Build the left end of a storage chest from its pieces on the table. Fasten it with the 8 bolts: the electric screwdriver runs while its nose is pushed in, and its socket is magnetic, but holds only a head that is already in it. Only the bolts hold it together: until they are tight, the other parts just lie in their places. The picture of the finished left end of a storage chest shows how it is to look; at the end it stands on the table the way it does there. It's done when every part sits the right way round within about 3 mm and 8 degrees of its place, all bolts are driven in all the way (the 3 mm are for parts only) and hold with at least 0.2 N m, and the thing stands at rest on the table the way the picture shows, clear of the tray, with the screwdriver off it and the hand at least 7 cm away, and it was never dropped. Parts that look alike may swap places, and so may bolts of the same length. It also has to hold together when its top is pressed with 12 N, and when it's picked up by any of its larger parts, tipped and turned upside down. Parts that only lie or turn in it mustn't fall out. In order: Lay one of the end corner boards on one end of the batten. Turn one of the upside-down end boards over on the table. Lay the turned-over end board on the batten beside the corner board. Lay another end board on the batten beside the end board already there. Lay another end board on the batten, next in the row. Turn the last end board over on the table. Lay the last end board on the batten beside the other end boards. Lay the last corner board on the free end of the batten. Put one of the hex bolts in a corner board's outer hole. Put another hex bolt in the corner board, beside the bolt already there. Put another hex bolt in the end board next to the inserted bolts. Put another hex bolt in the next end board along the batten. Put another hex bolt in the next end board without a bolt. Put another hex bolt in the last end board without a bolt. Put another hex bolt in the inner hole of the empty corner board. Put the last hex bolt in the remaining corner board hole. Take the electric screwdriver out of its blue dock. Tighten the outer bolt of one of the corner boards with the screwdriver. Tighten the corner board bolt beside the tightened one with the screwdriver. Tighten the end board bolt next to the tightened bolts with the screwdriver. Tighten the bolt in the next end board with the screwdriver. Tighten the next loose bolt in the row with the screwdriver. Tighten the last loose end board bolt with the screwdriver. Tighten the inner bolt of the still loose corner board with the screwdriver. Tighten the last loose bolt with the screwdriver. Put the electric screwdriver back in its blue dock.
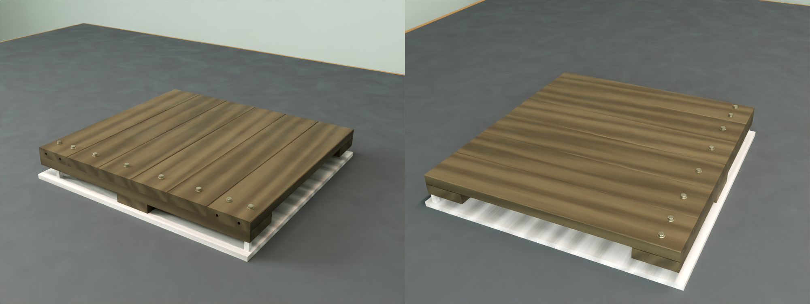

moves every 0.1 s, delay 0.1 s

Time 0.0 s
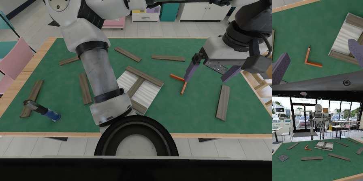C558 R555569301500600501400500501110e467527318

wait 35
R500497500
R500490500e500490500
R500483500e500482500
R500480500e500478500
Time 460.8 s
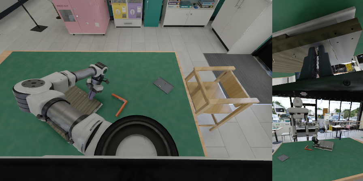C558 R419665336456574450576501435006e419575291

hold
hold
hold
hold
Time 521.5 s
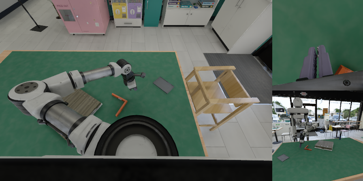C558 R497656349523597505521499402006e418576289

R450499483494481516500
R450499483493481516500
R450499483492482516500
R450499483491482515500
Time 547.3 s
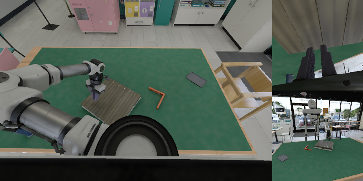C558 R433654327475587459586501449013e418554281

hold
hold
hold
hold
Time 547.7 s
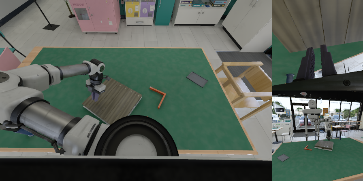C558 R433654327474587459586501449013e417554281

hold
hold
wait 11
R500498500
R500493500
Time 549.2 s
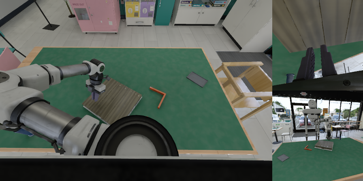C558 R433654327474587459586501449013e417554281

R500484500
R500473500
R500462500e498489485
R500453500
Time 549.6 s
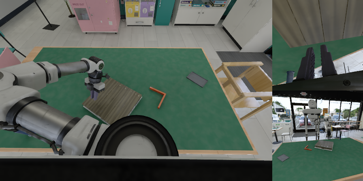C558 R433648327474587459586501449013e418550279

R500448500499499499500e501481483
R497445499500498499500
R489449495501495498500e498488474
R476458488502489498500e494497465
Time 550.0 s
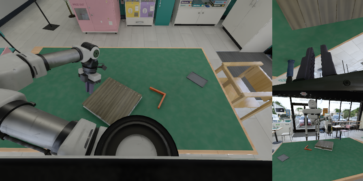C558 R432628327476588459586500450013e418543272

R464472482504484497507e490507459
R455486479505481497500
R452496477506479498515
R451501477507478499500
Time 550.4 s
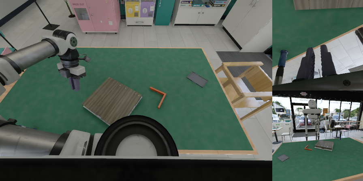C558 R420615322487591460594499467015e415543256

R451502476507478499507
R451501476507479499500
R452500476507479500507
R452499477507479501500
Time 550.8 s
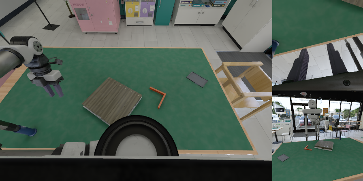C558 R400615312500594467600499497035e414546242

R452500477507479502508
R452501477507479502500
R452501477507479503506
R451500477507478503500
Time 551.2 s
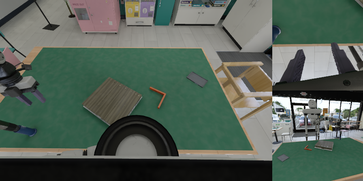C558 R380615303507597478596499527050e415549234

R451499478506479504500
R452499477506479504500
R453500477506479505500
R453501477506479505500
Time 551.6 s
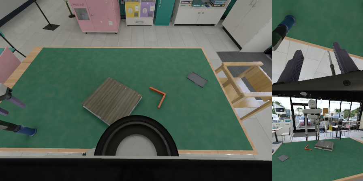C558 R360615293508599489584499555056e414552230

R455500479505480505500
R460500482504483505500
R469501487503487504500
R481503492501492503500
